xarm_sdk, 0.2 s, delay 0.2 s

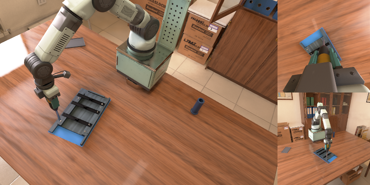R 535 -128 957, 0 0 -100, -13 -99 0, 37. Camera 781 397 1703, -56 -28 -78, -57 81 12
arm.set_servo_cartesian([535.1, -128.4, 956.7, 179.9, 0.2, -7.4])
arm.set_gripper_position(334)

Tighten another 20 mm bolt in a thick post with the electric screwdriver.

arm.set_servo_cartesian([538.0, -127.5, 955.0, 180.0, 0.0, -7.4])
arm.set_gripper_position(0)
